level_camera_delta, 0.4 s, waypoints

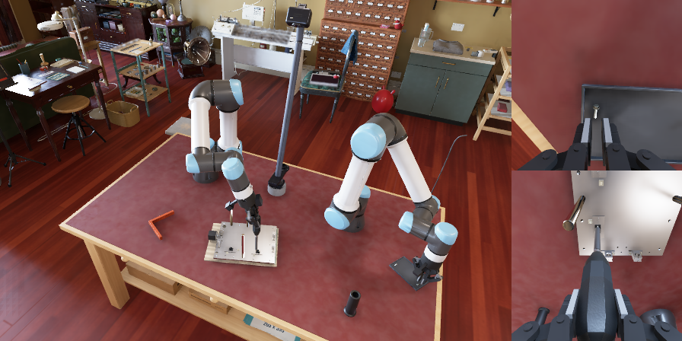R 21 1020 994, 34 94 -4, 9 1 100, 32. L 714 1211 859, 0 100 0, -55 0 83, 10. Camera 1252, 1 61 79, 100 -2 0

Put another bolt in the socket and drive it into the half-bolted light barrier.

R500505500500500500490
